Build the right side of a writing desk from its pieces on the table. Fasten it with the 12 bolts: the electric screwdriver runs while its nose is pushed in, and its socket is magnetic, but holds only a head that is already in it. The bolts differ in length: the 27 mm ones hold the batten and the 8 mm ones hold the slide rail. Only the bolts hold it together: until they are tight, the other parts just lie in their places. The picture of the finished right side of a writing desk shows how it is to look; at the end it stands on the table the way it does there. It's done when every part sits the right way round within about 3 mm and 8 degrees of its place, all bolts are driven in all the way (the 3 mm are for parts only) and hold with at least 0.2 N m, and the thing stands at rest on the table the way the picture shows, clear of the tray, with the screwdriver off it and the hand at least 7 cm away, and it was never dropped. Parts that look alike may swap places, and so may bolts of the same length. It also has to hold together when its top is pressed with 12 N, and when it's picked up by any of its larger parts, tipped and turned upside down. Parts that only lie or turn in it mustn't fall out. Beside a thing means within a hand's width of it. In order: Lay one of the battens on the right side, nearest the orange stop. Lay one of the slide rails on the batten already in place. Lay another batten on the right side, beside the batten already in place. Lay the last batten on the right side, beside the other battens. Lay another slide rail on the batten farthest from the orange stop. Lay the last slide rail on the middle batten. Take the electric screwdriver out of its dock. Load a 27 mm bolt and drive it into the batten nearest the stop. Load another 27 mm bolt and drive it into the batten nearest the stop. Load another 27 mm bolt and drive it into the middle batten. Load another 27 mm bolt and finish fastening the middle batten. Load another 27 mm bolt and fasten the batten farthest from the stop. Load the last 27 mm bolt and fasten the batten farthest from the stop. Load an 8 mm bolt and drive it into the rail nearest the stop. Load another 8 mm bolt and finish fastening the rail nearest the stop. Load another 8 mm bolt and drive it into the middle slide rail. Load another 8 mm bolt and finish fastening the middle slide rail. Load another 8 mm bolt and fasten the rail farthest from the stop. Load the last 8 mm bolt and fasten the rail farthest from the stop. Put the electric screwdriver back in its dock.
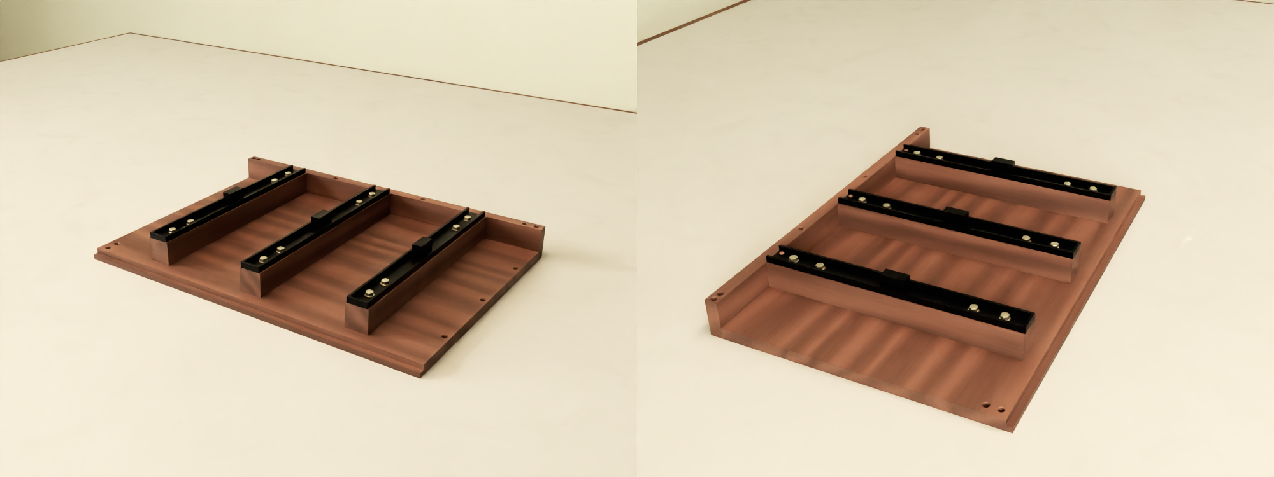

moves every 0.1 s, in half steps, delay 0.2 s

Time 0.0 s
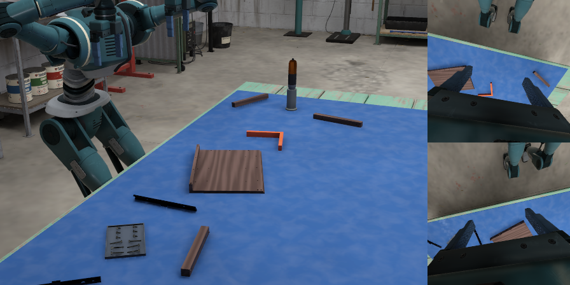C521 R418603696501600500539499592110e350566670 L468596765502600503541497591110e492575829

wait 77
R500506500 L500506500
R500522500e500522500 L500522500e500522500
R500538500e500540502 L500538500e500540500
R500546500e500548502 L500544500e498548500
R500542500e500544502 L500542500e498544500
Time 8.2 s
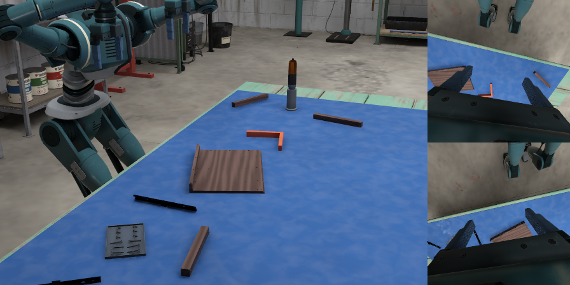C521 R418607696502600500539499592110e350568670 L468599765502600503541497591110e493577829

R500534500 L500536500
R500520500e500522502 L500522500e498522500
hold
L500500500
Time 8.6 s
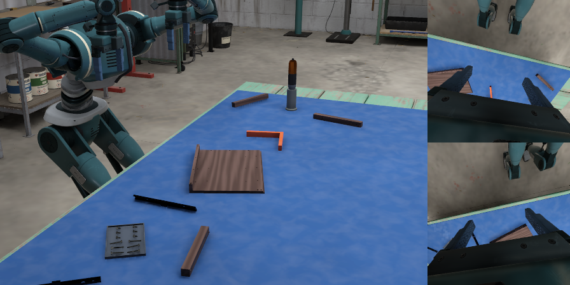C521 R418615696502600500539499592110e350577670 L468608765502600503541497591110e493586829

hold
hold
hold
hold
hold
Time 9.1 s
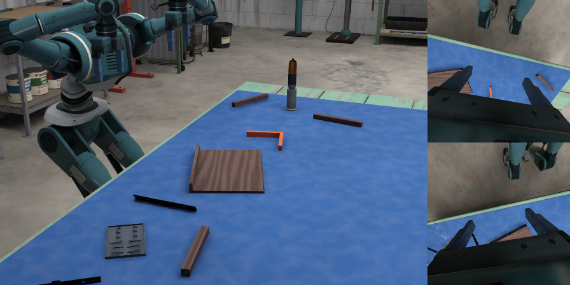C521 R418615696501600500538499592110e350579670 L468608765502600503541497591110e492587829

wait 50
L500500500500500500460
L505504507500498500460e500494512
L515510516500494500460e499488531
L529518529500486500461e499486555
L542528543500480500500e499486573
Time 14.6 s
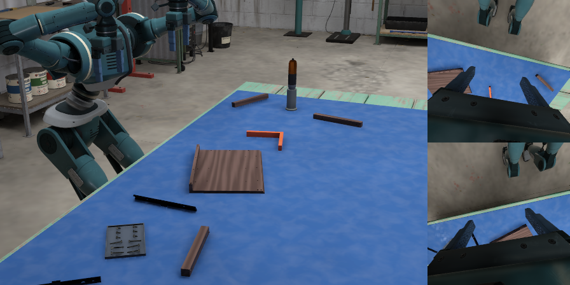C521 R418615696501600500539499592110e350579670 L469609766502600503540497592094e492587830

L552534556500476500500e495484588
L557538561500472500500e486480592
L560538563500472500500e481486589
L560540565500472500500
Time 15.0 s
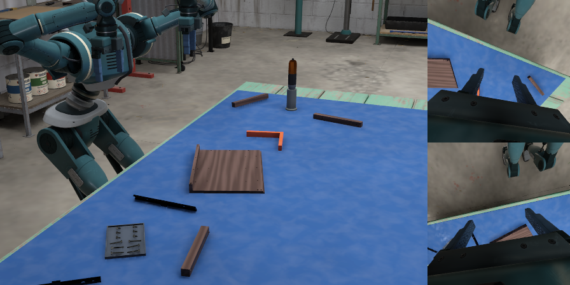C521 R418615696502600500539499592110e350579670 L479616776501600503524497597060e492584846

L560542565500470500500
L562544562500470500500
L561542560500472500500e490526557
L561544560500472500500
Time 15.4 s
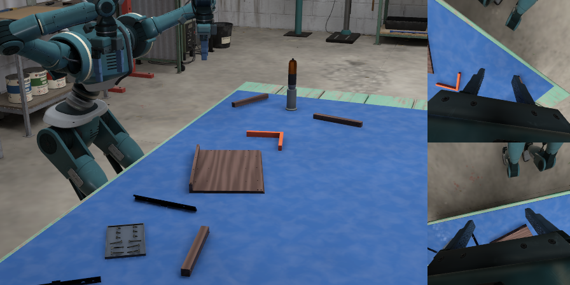C521 R418615696501600500538499592110e350579670 L493625790500600503502497600060e489585863

L561544560500470498500
L559542561502470500500
L559540561502472500500
L563542560500472500500
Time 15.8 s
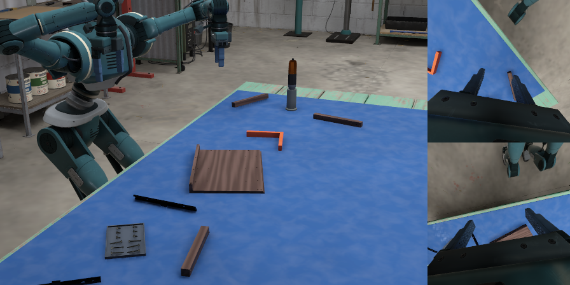C521 R418615696502600500539499592110e350578670 L507635804500600503479497598060e487592875

L563542560500472498500
L562542562500472498500
L560542563502472500500
L557540561502472500500e490510514
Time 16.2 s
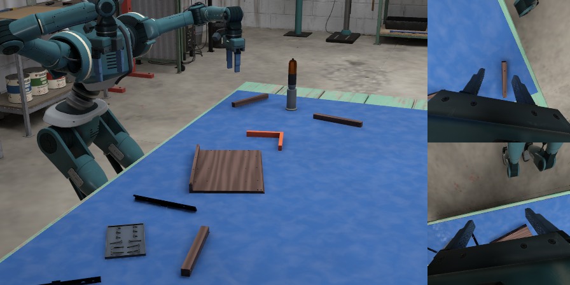C521 R418615696501600500539499592110e350578670 L521644817499600503459497591060e484598883

L553538558500474498500
L547534551500478498500
L535532537500484500500
L518526521500490500500
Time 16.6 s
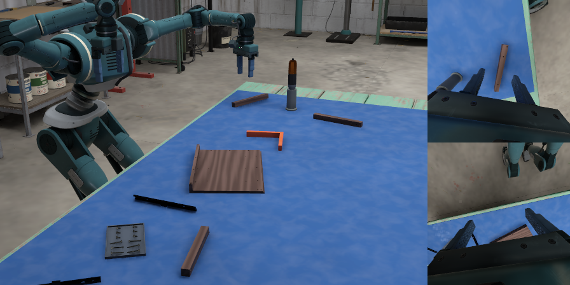C521 R418615696502600500538499592110e350579670 L534653831498600503441497581060e482602886

L508516511
L503508506
L500504502
hold
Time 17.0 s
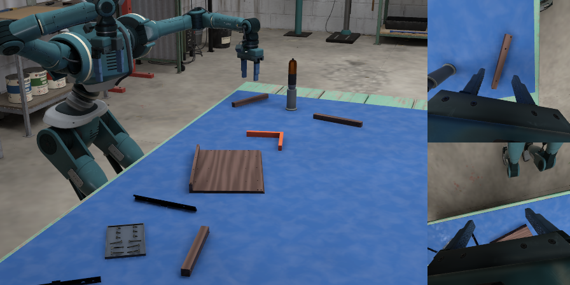C521 R418615696502600500538499592110e350579670 L538658835498600502436497577060e482604887

hold
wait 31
L498504500500500500474
L496516499
L487534496
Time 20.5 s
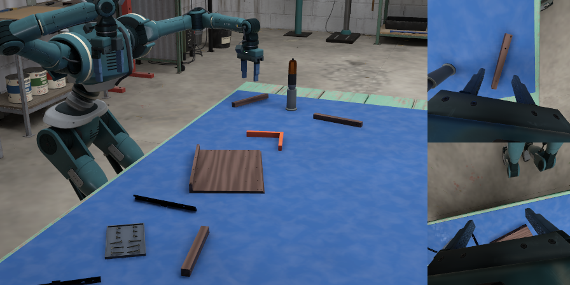C521 R418615696501600500539499592110e350579670 L538658835498600502436497577060e482604887

L478554492500502500500
L476566492500504500500
L481564493
L487552496
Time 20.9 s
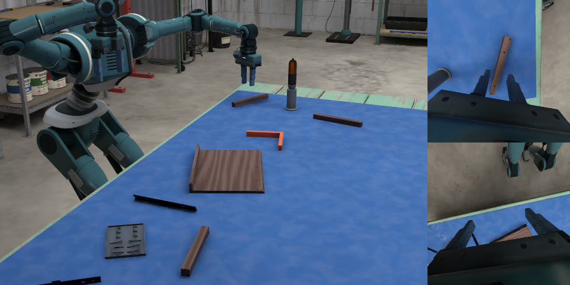C521 R418615696501600500538499592110e350579670 L535665834498600503436497577034e481606888

L493534497
L498516498
L500506498
L500502500
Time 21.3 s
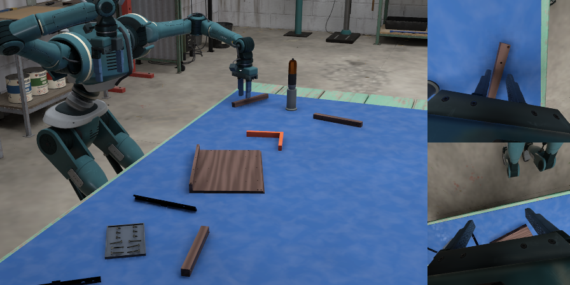C521 R418615696501600500539499592110e350579670 L532677833498600503437497578034e481610889

hold
hold
hold
hold
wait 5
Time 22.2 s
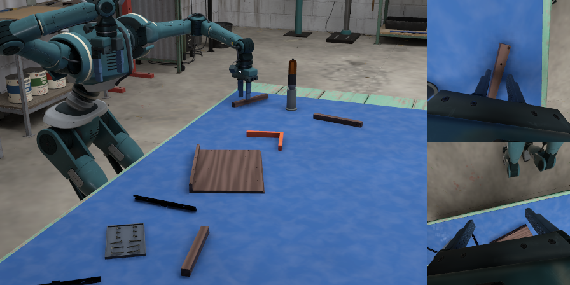C521 R418615696501600500538499592110e350579670 L532678833498600503437497578034e481610889

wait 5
L500502500
L498506498
L498514498
L497518496500502500500
L500520498
L500518498
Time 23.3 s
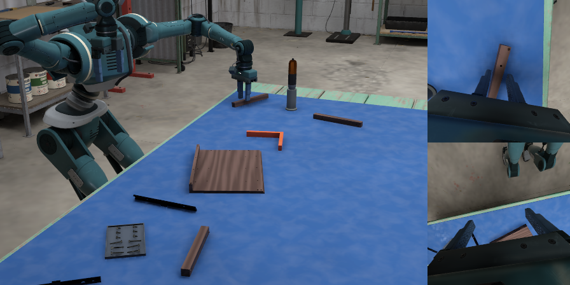C521 R418615696501600500539499592110e350579670 L531680833498600503438497578034e481610889

L500516500
L500514500
L500510500
L500506500
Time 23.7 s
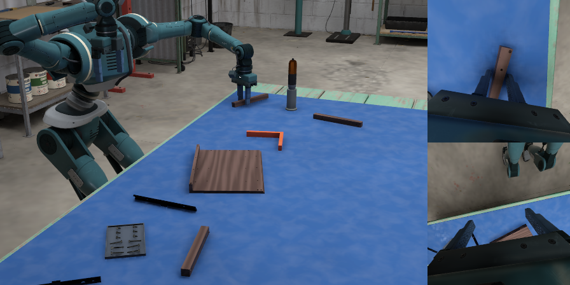C521 R418615696501600500539499592110e350579670 L531683833498600503438497578034e482612888

hold
L500502500500500500466
hold
hold
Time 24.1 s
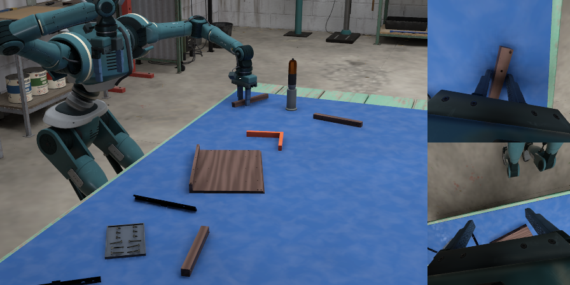C521 R418615696501600500538499592110e350579670 L531684833498600503438497578032e482612888

L500502500
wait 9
R500500498
R499500496502502500500
R499500494502504498500e492504499
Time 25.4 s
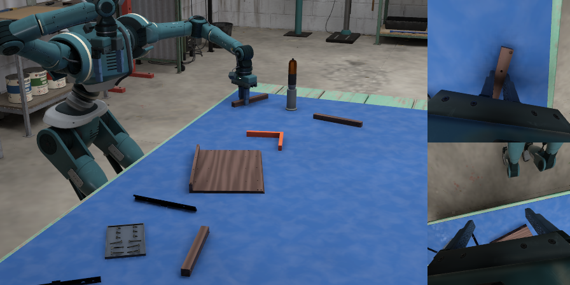C521 R418615696501600500538499592110e350579670 L531684833498600503438497578018e482612888

R496502490502504498500
R496502489504506497500e486508500
R496502487506508497500
R494502487504506497500e484512501
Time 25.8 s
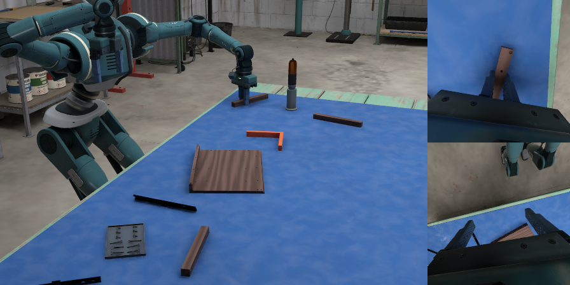C521 R417616694503600502541497591110e349580670 L531684833498600503438497578018e482612888

R493504485506506497500e482514501
R495504485507508495500e482520499
R495508485507508495500e482524499
R495508485507508495500e484526499
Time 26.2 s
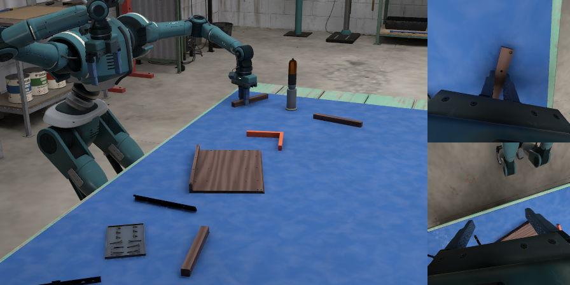C521 R416616691506600506546492588110e345584670 L531684833498600503438497578018e482612888

R497508484509508494500e486528498
R500510486509508494500e489530496
R502514486509506494500e491532495
R502516487511504494500
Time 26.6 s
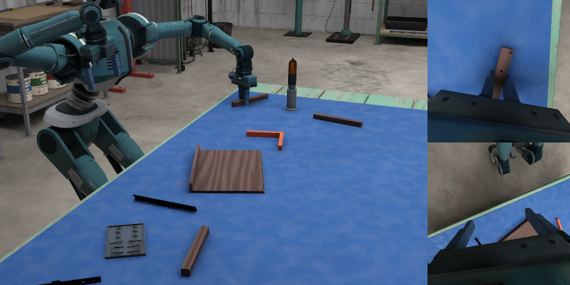C521 R415618687511599512551484585110e341590669 L531684833498600503438497578018e482612888

R505516491511502496500
R509514494510502496500e503526493
R513516496510500496500e507530493
R516518497511498496500e512534490
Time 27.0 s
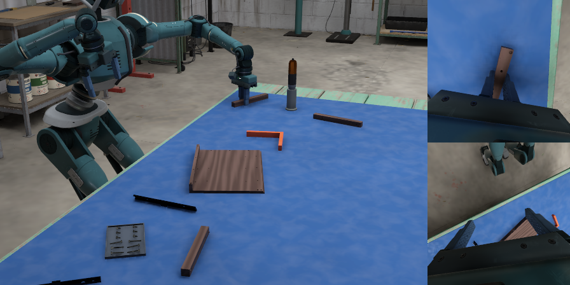C521 R416621685516597520552475581110e340598668 L531684833498600503438497578018e482612888

R518516501510498496500e516534487
R523512504508496497500
R523514506506494499500
R525514506506492499500e528520487
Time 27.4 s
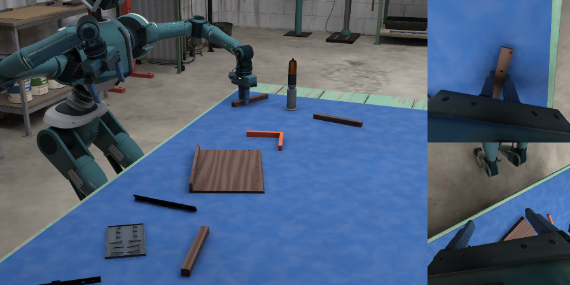C521 R420624685519594527550467580110e342605666 L531684833498600503438497578018e482612888

R528510507504492499500e529512489
R528510509500492500500e531504491 Le500502500
R526508510498490500500e533500490
R526504510496490501500e533496490
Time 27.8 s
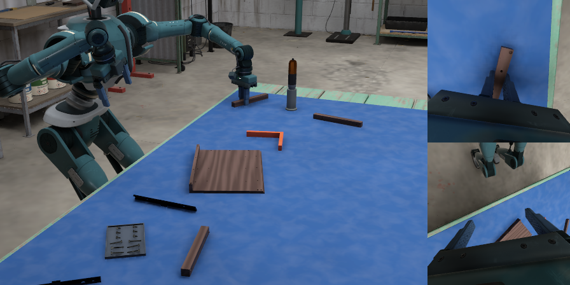C521 R426627686517593532545464581110e349609663 L531684833498600503438497578018e482611888

R526504508494490503500e535490492 Le500506502
R525502506494492503500e533484492
R525498504492492503500e532480495 Le500506502
R521498502490494504500e528474497
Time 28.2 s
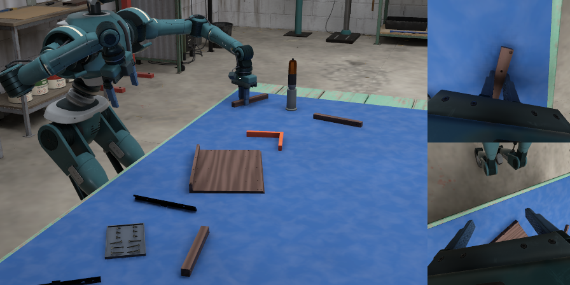C521 R431629688514594530540467586110e356608661 L531684833498600503438497578018e482611887

R518496499489496504500e526474499 Le500504502
R516496499487496504500e523468502
R513488494487496504500e521466504 Le501506504
R513480492485498507500e519454505
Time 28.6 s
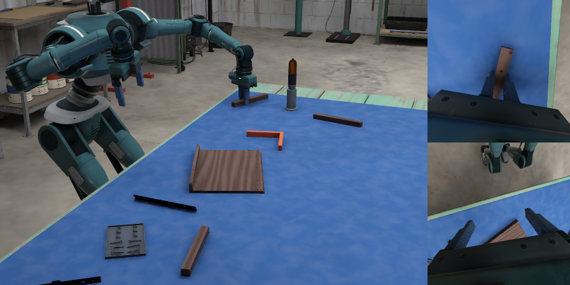C521 R436629688510597524537474589110e363604659 L531684833498600503438497578018e482611887

R508480488485500505500e515454505
R506488489487500504500e509464505
R504494487489500504500e507472507
R504492487489500504500e505472507
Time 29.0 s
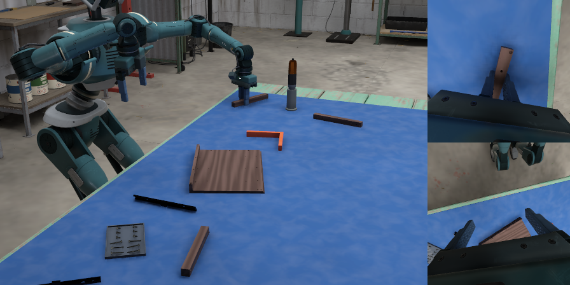C521 R438626687506599514536485592110e367597660 L531684833498600503438497578018e482612888

R502490489488502502500
R502492487490502502500e501478506
R500494488492502501500
R500494490494502501500e499482504
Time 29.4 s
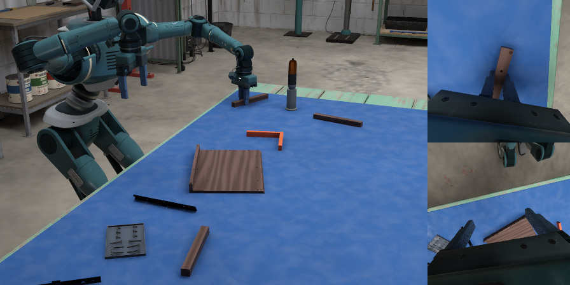C521 R438624684503600505537494593110e368591661 L531684833498600503438497578018e482612888

R499496492494502503500
R499496496
R500498498498500500500
hold
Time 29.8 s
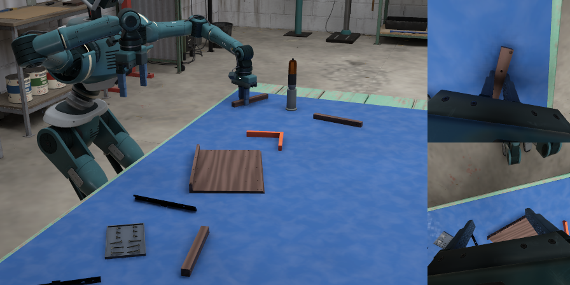C521 R438623682501600501539499592110e368587662 L531684833498600503438497578018e482611888

hold
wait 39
R505502505502500500460 L500498500
R513504514508500497460 L500492500
R524512532515500493460e506498501 L500478500
